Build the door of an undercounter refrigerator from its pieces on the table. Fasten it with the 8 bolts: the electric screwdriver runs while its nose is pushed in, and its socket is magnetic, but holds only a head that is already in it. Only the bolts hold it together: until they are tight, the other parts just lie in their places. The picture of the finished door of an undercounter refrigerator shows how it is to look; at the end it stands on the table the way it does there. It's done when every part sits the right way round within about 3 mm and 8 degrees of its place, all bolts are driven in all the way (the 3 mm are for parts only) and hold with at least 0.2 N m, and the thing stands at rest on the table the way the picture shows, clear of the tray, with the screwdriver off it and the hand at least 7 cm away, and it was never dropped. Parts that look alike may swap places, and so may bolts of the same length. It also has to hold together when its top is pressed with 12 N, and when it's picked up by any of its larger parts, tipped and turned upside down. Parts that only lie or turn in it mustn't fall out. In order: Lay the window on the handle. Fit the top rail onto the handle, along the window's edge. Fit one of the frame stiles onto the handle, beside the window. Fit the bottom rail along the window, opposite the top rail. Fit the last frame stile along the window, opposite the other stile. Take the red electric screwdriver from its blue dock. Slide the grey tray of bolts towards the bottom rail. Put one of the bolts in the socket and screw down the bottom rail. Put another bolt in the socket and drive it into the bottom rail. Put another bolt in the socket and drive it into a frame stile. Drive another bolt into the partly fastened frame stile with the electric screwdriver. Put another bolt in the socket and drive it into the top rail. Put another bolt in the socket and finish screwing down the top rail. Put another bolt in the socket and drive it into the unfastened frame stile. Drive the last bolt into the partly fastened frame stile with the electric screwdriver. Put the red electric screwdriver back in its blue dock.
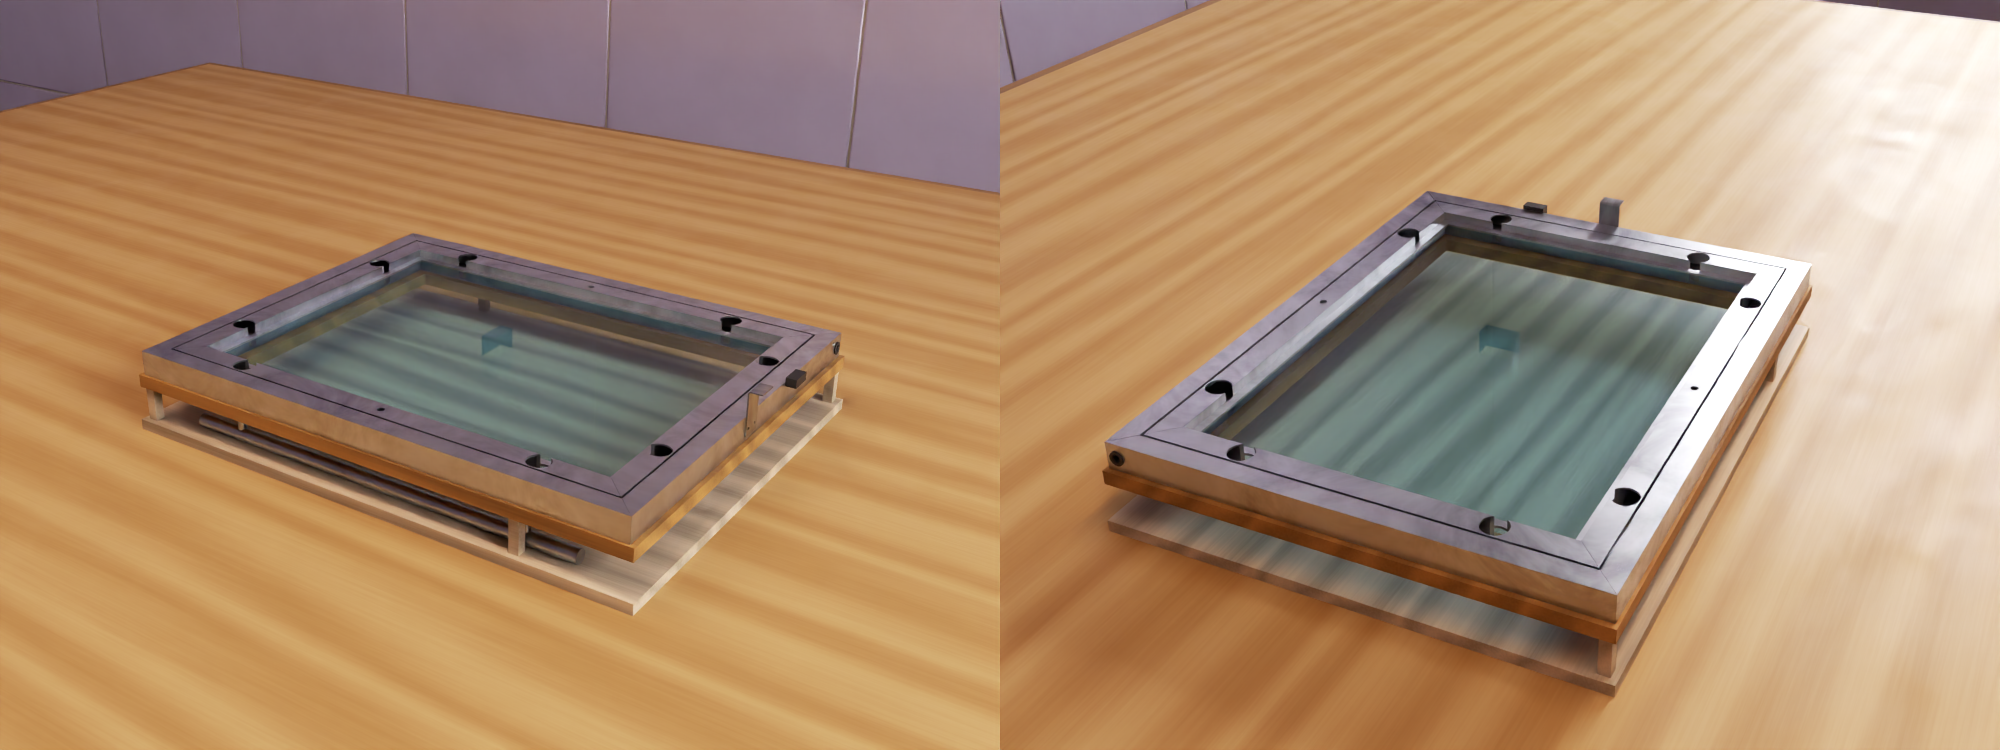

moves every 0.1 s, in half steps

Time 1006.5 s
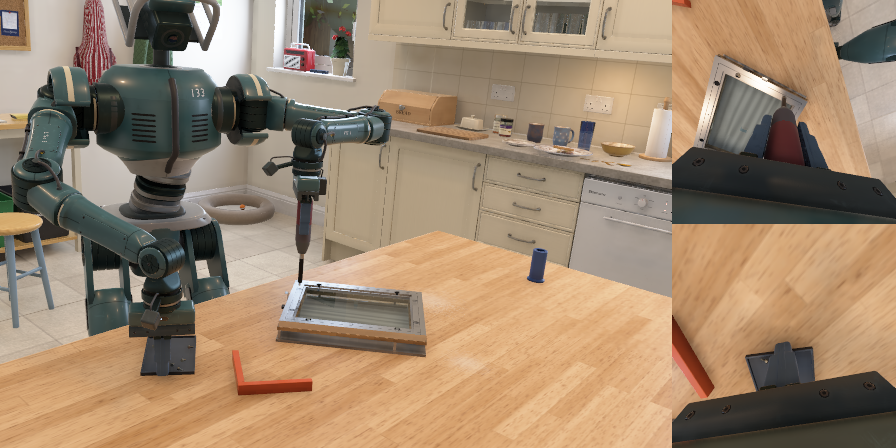C516 R428651515500600500403500474000e363575546 L485606602500600500485500599035e525553666

hold
hold
hold
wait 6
R500498500
R500498503
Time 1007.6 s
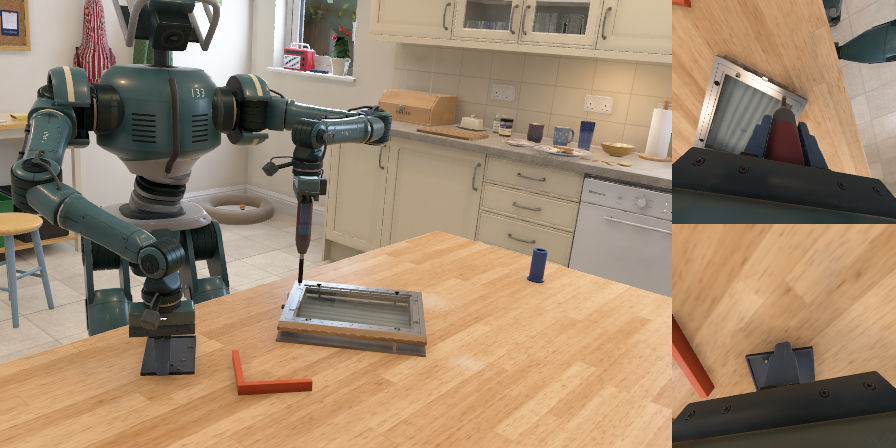C516 R428651515500600500403500474000e363575546 L485606602500600500485500599035e525553666

R500498506
R497500508
R495500510
R496500511
R496500514
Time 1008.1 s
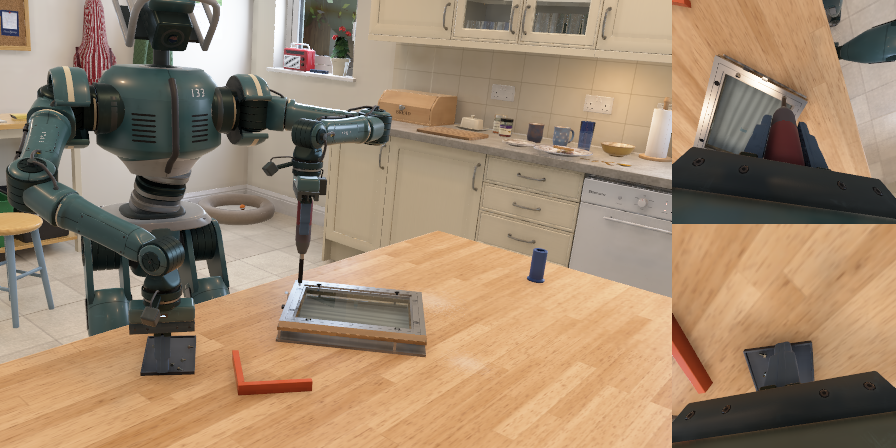C516 R428650518500600500403500474000e361575546 L485606602500600500485500599035e525553666

R496500517
R496500517
R496500514
R496500511
R497500508
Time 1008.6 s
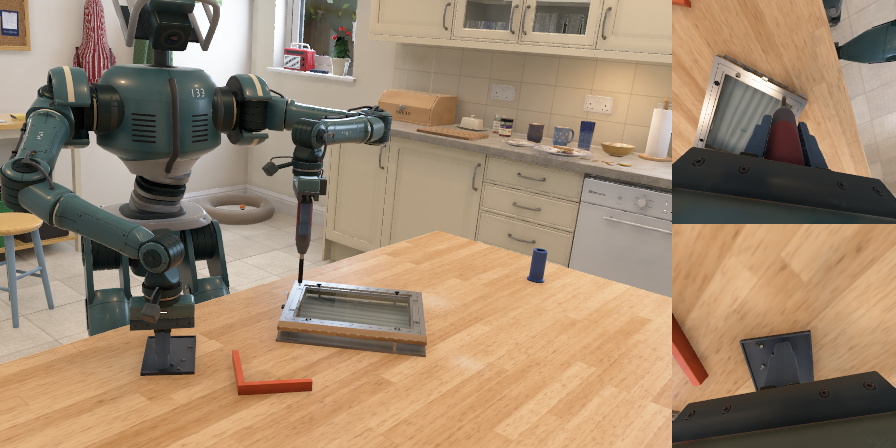C516 R427650521500600500403500474000e358575545 L485606602500600500485500599035e525553666

R497500508
R497496505
R499492501500502500514
R500486506500502500508
R498484513500500500500
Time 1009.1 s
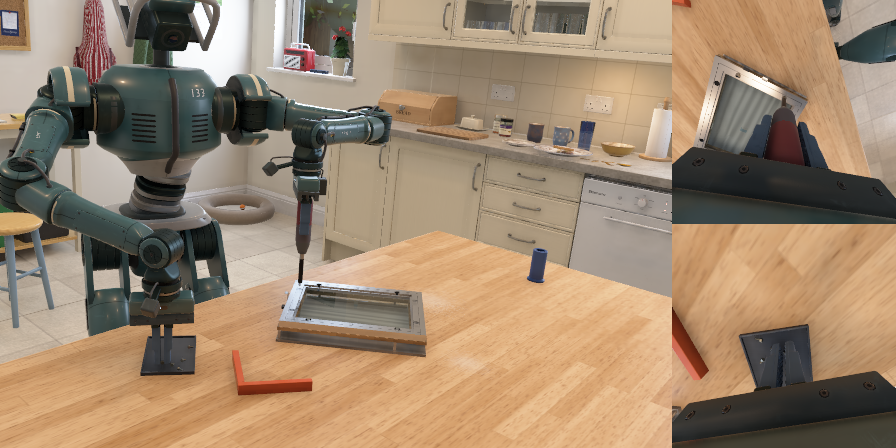C516 R426649523500600500403500475006e357575545 L485606602500600500485500599035e525553666

R494482524
R491482535
R492484536
R493488528
R495494515
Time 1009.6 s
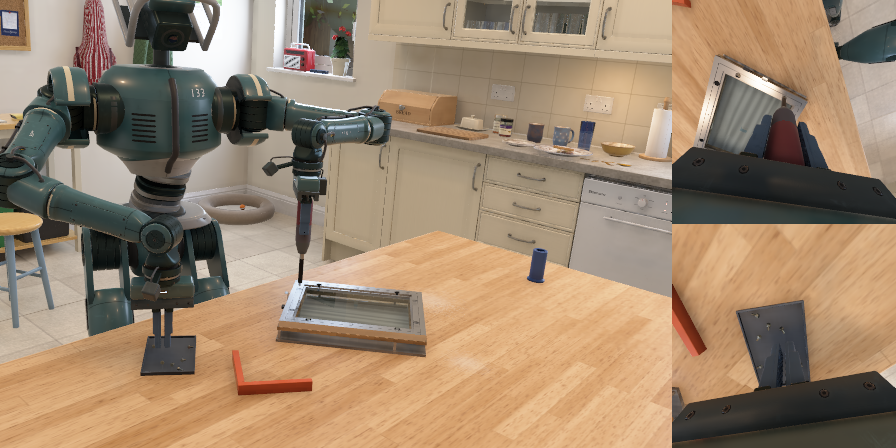C516 R425645530500600500403500474006e352573544 L485606602500600500485500599035e525553666

R497498505
hold
hold
hold
hold
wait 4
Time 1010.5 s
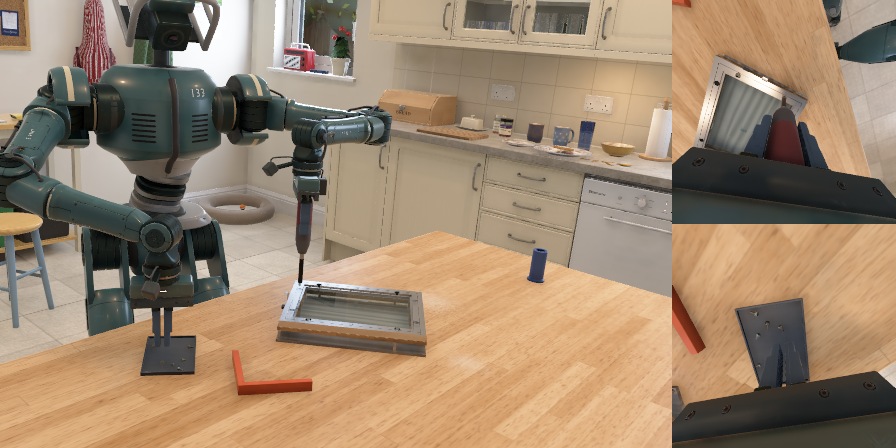C516 R424645531500600500403500474006e352573544 L485606602500600500485500599035e525553666

hold
hold
hold
hold
hold
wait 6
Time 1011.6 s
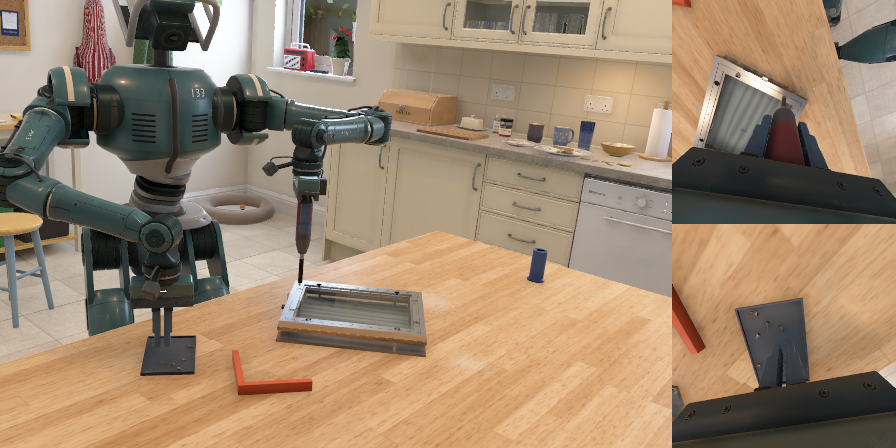C516 R424645531500600500403500474006e352573544 L485606602500600500485500599035e525553666

hold
hold
hold
hold
hold
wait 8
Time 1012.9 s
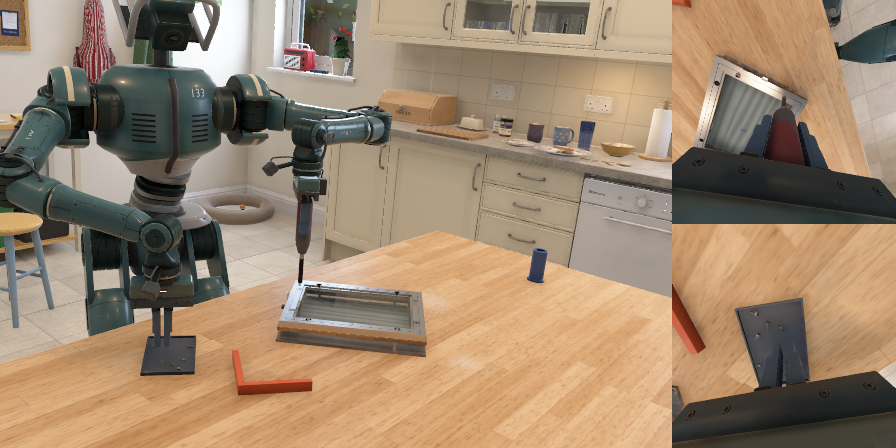C516 R424645531500600500403500474006e352573544 L485606602500600500485500599035e525553666

hold
hold
hold
hold
hold
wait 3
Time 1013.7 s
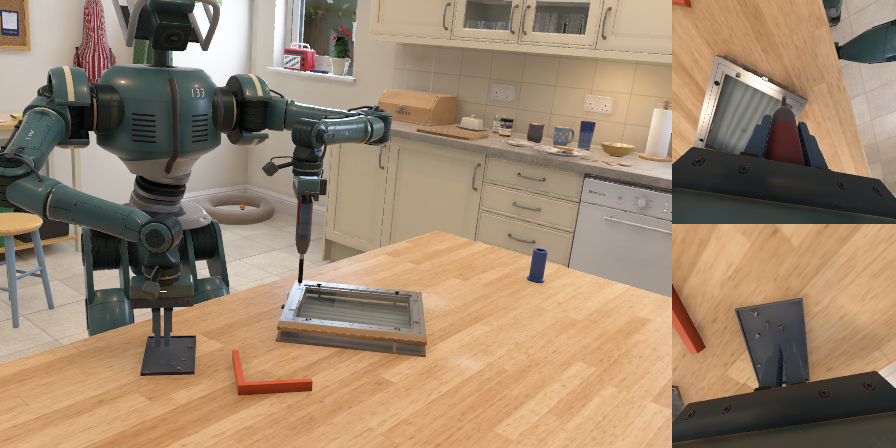C516 R424645531500600500403500474006e352573544 L485606602500600500485500599035e525553666

hold
hold
hold
hold
hold
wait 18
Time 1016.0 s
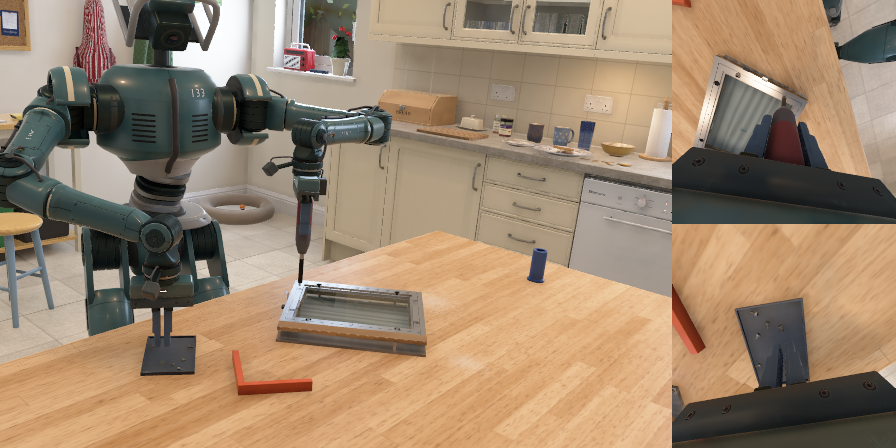C516 R424645531500600500403500474006e352573544 L485606602500600500485500599035e525553666

hold
hold
hold
hold
hold
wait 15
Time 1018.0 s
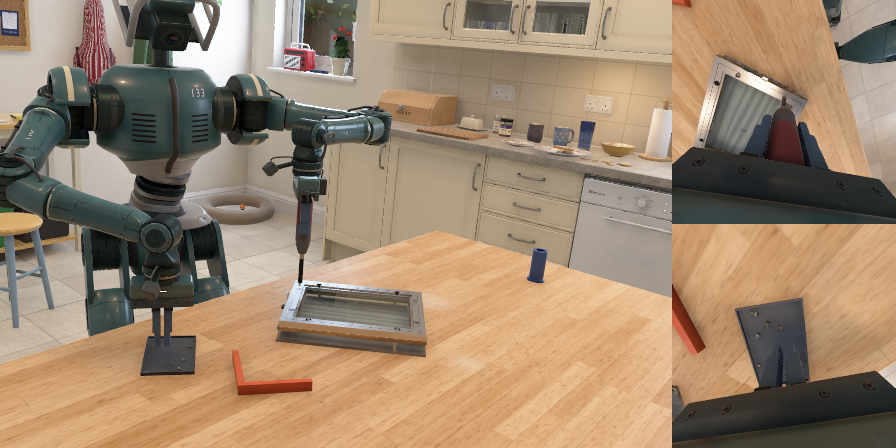C516 R424645531500600500403500474006e352573544 L485606602500600500485500599035e525553666

hold
hold
hold
hold
hold
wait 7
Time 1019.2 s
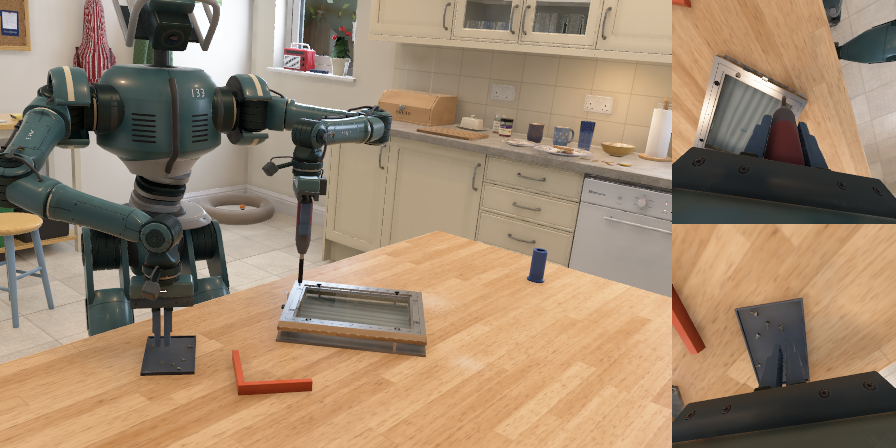C516 R424645531500600500403500474006e352573544 L485606602500600500485500599035e525553666

hold
hold
hold
hold
hold
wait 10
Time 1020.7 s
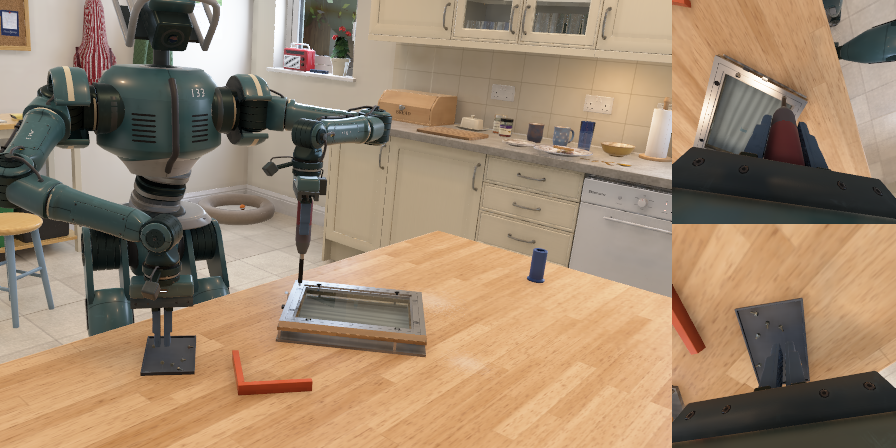C516 R424645531500600500403500474006e352573544 L485606602500600500485500599035e525553666

hold
hold
hold
hold
hold
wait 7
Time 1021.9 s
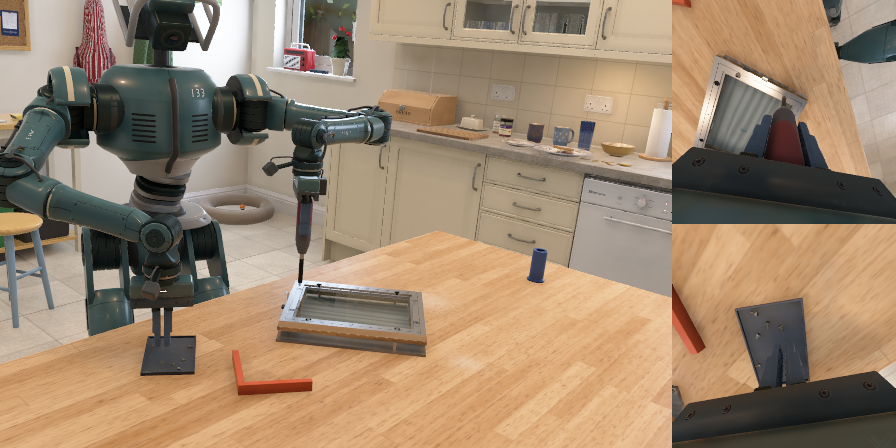C516 R424645531500600500403500474006e352573544 L485606602500600500485500599035e525553666

hold
hold
hold
hold
hold
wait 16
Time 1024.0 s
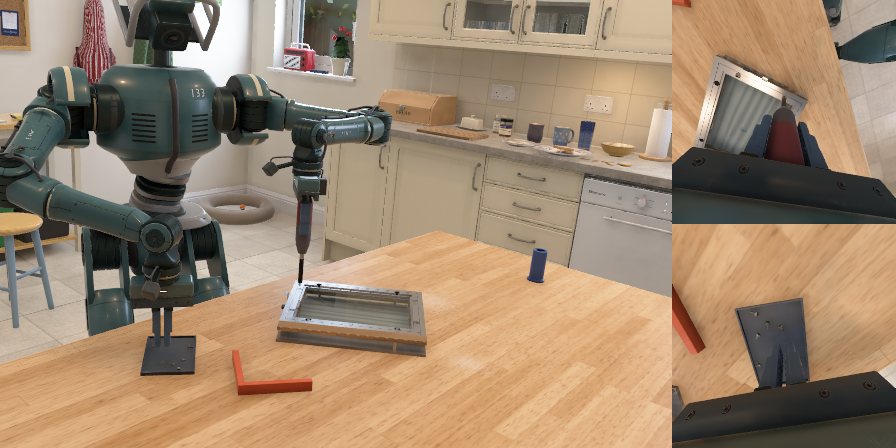C516 R424645531500600500403500474006e352573544 L485606602500600500485500599035e525553666

hold
hold
hold
hold
hold
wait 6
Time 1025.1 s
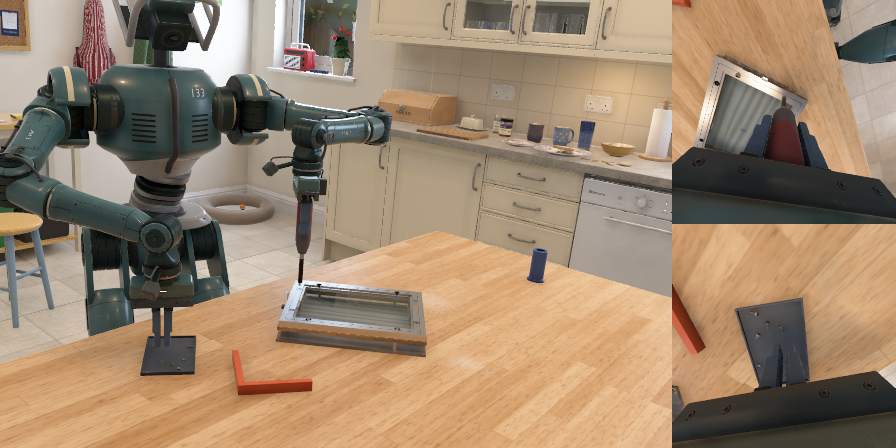C516 R424645531500600500403500474006e352573544 L485606602500600500485500599035e525553666

hold
hold
hold
hold
hold
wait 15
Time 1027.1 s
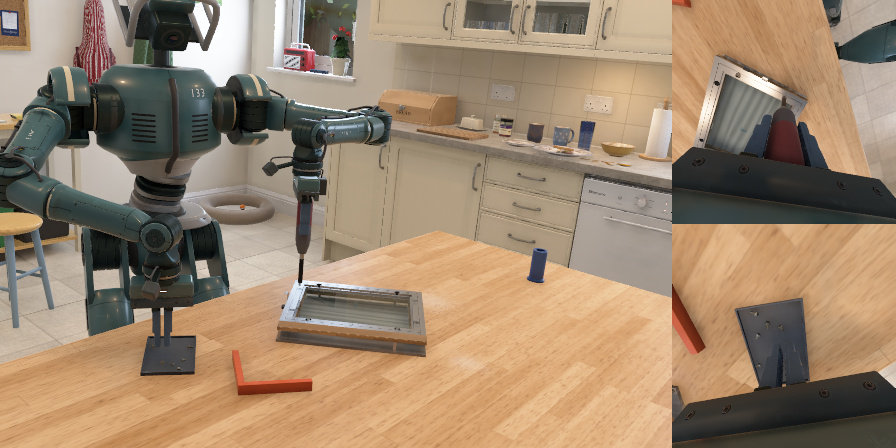C516 R424645531500600500403500474006e352573544 L485606602500600500485500599035e525553666

hold
hold
hold
hold
hold
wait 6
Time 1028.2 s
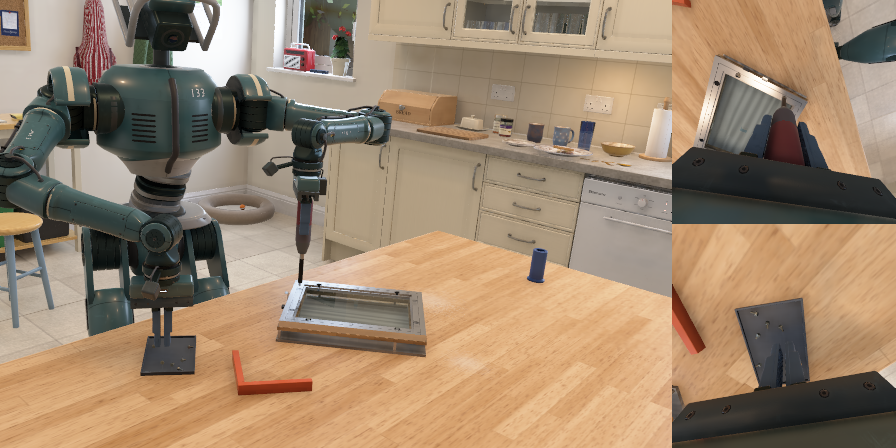C516 R424645531500600500403500474006e352573544 L485606602500600500485500599035e525553666

hold
hold
hold
hold
hold
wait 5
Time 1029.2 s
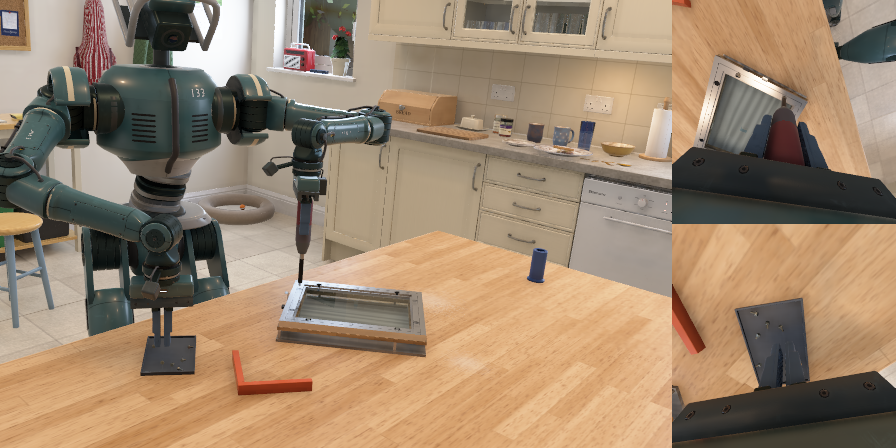C516 R424645531500600500403500474006e352573544 L485606602500600500485500599035e525553666

hold
hold
hold
hold
hold
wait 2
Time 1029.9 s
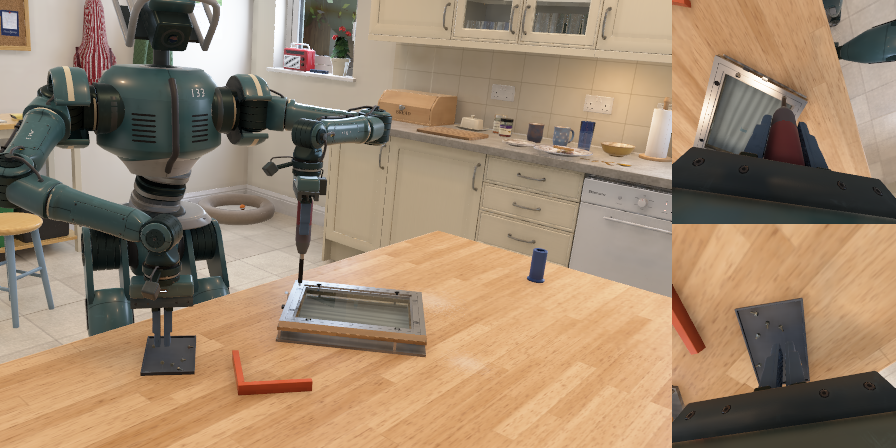C516 R424645531500600500403500474006e352573544 L485606602500600500485500599035e525553666

hold
hold
hold
hold
hold
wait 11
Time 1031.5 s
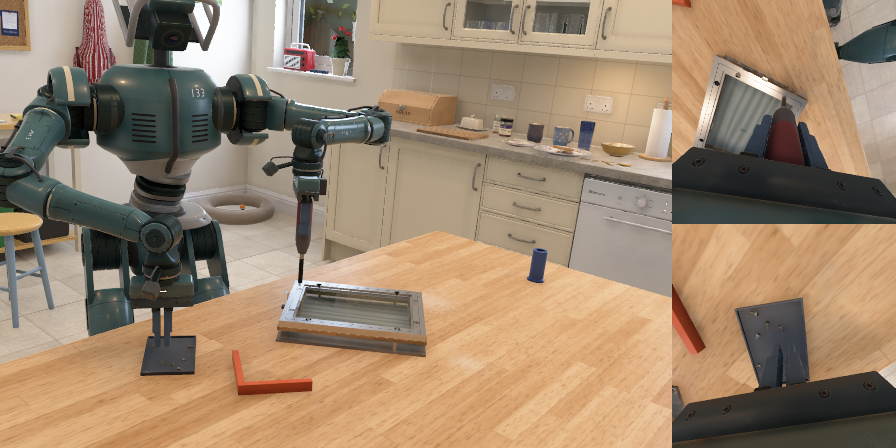C516 R424645531500600500403500474006e352573544 L485606602500600500485500599035e525553666

hold
hold
hold
hold
hold
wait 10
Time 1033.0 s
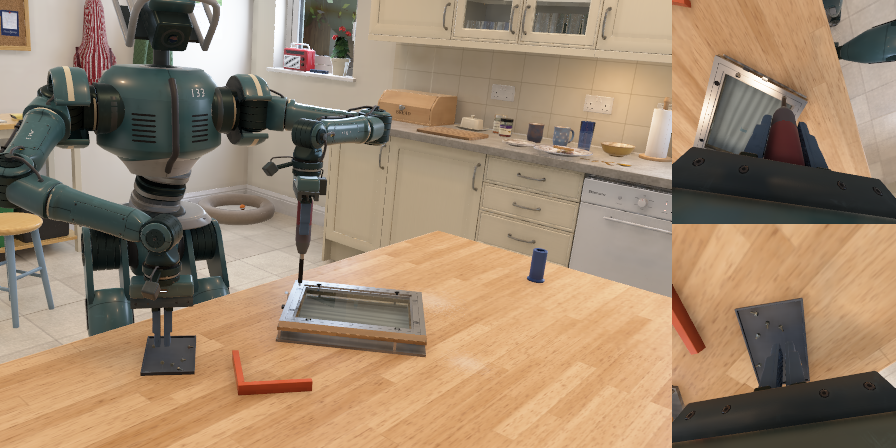C516 R424645531500600500403500474006e352573544 L485606602500600500485500599035e525553666

hold
hold
hold
hold
hold
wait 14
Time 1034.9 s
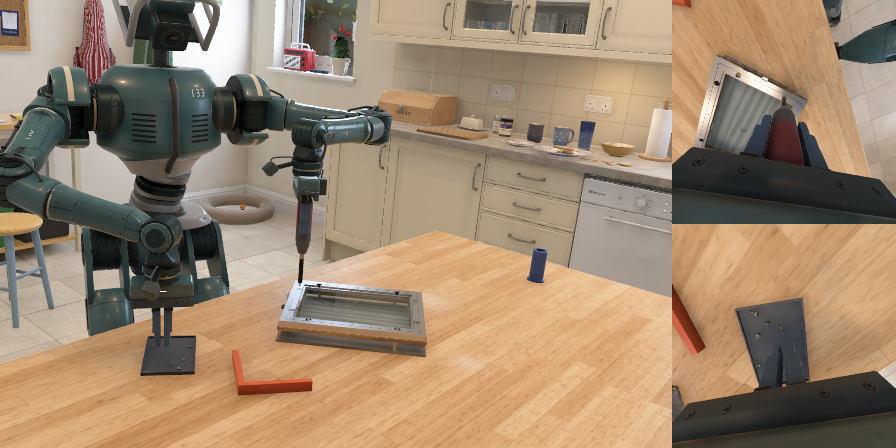C516 R424645531500600500403500474006e352573544 L485606602500600500485500599035e525553666

hold
hold
hold
hold
hold
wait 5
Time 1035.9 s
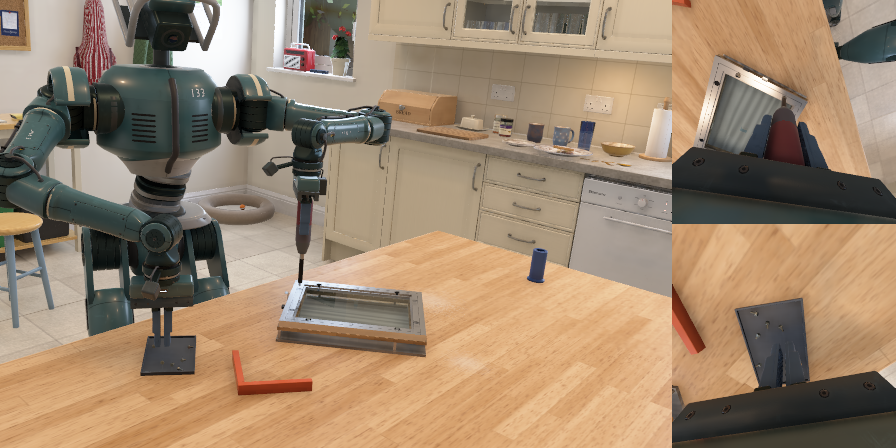C516 R424645531500600500403500474006e352573544 L485606602500600500485500599035e525553666

hold
hold
hold
hold
hold
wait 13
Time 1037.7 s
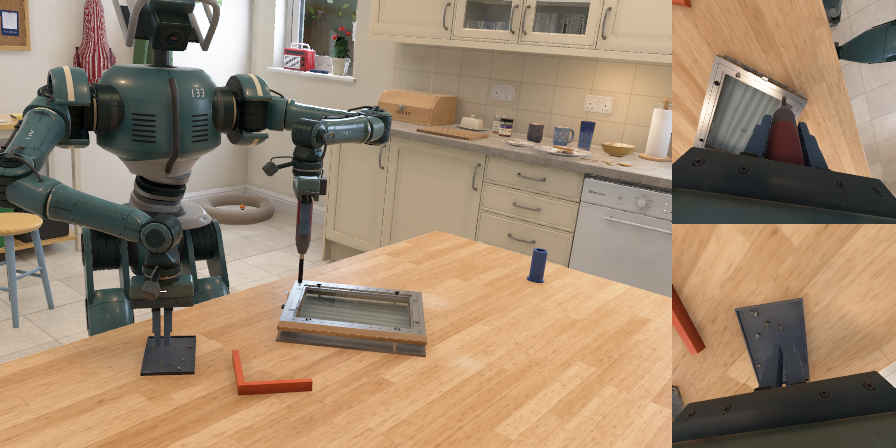C516 R424645531500600500403500474006e352573544 L485606602500600500485500599035e525553666

hold
hold
hold
hold
hold
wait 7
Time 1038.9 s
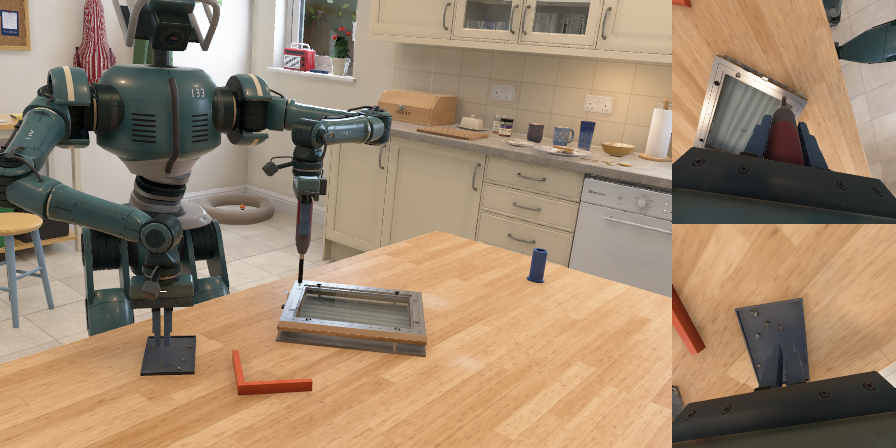C516 R424645531500600500403500474006e352573544 L485606602500600500485500599035e525553666

hold
hold
hold
hold
hold
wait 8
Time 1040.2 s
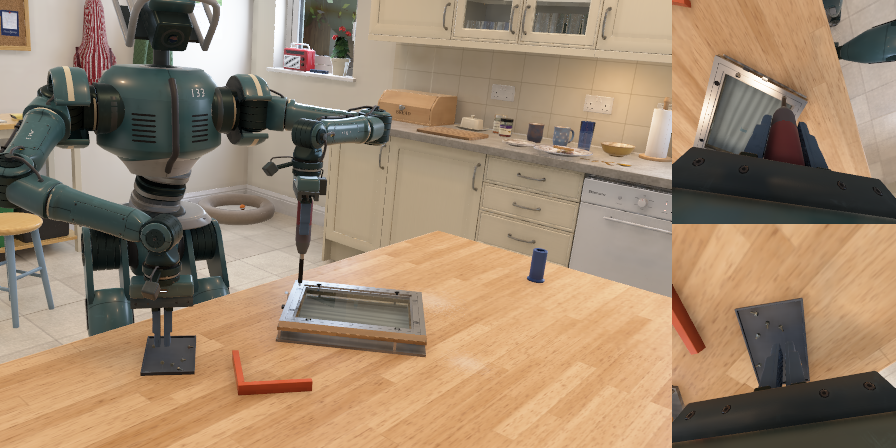C516 R424645531500600500403500474006e352573544 L485606602500600500485500599035e525553666

R500498500
R500492500500498500500
R501486499500494500500
R502484496500486500500
R501484492500478500500
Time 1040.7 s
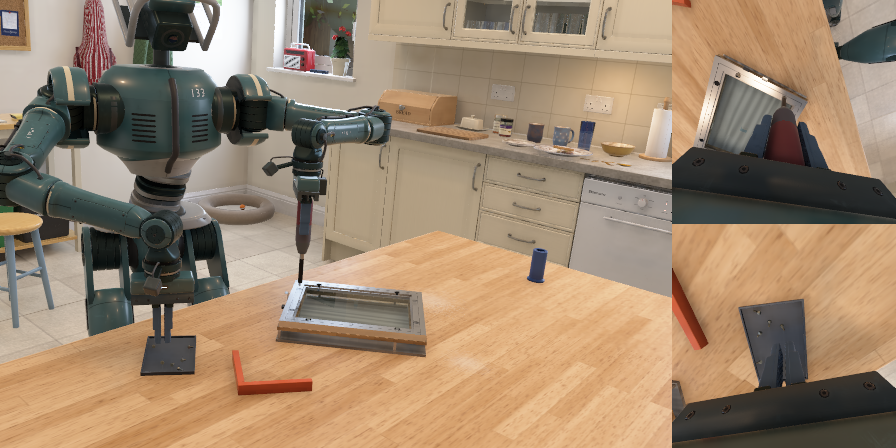C516 R425642530500600500405500470006e352572544 L485606602500600500485500599035e525553666

R498482489500474500500
R498490489500476500500
R499512493500484500500
R500532497501490501500
R499534499
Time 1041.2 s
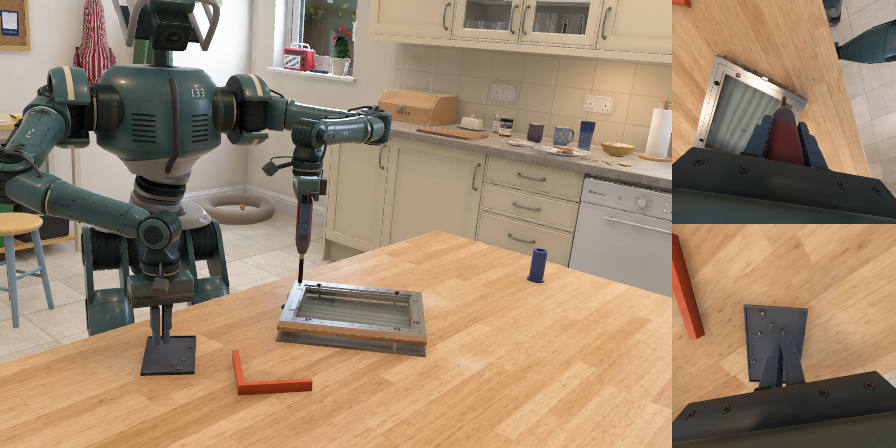C516 R424643528500600500412500453006e353572544 L485606602500600500485500599035e525553666

R499522499
R500512500
hold
hold
hold
hold
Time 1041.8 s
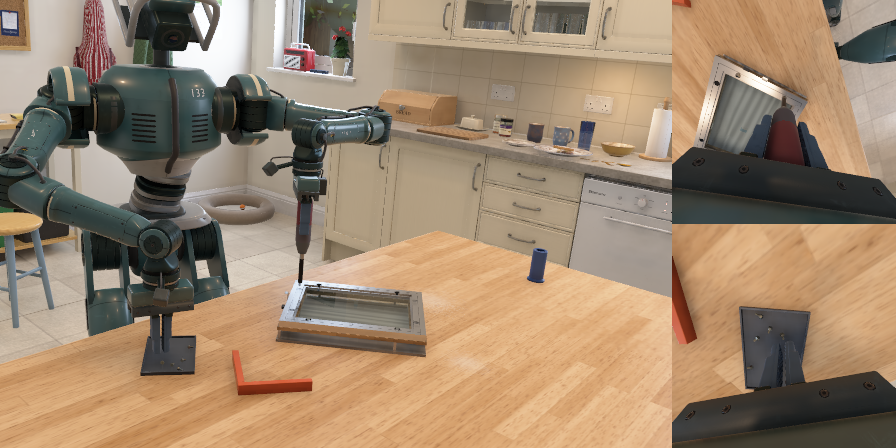C516 R424646528500600500412500453006e353573544 L485606602500600500485500599035e525553666

hold
hold
hold
hold
hold
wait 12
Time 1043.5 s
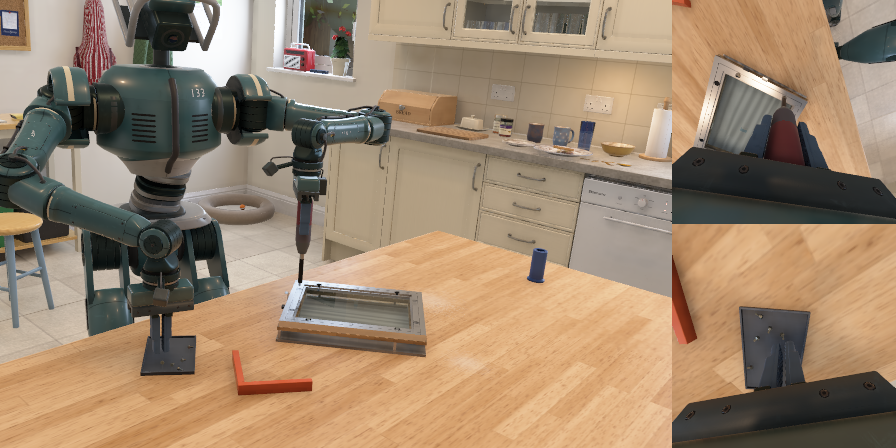C516 R424646528500600500412500453006e353573544 L485606602500600500485500599035e525553666

hold
hold
hold
hold
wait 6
R499502501
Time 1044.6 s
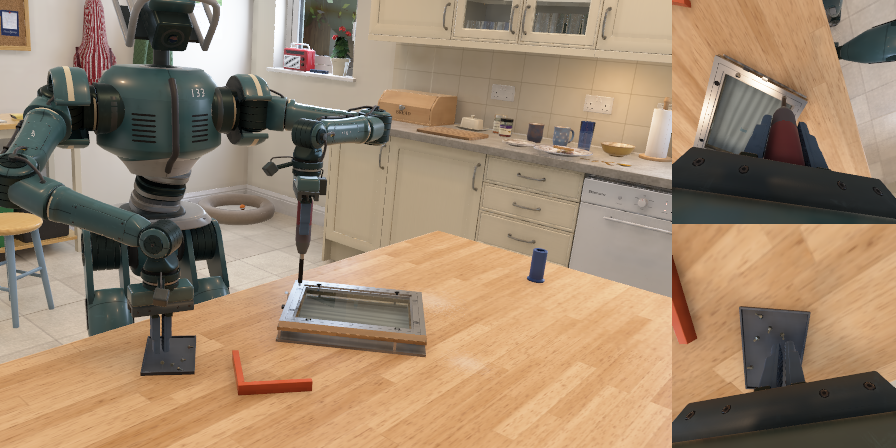C516 R424646528500600500412500453006e353573544 L485606602500600500485500599035e525553666

R499504501499500499500
R500508500
R500510500
R499510501
R499510501
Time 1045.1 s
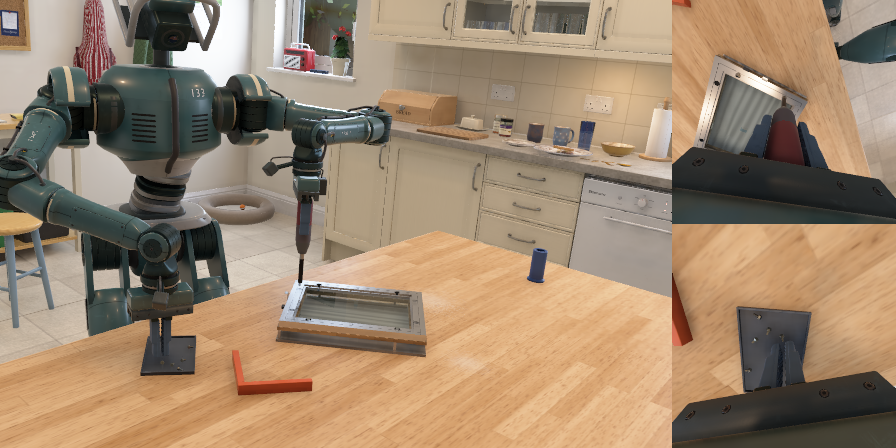C516 R424649528500600500412500453006e353574544 L485606602500600500485500599035e525553666

R499510501
R500510500
R500510500
R501508499
R501508499
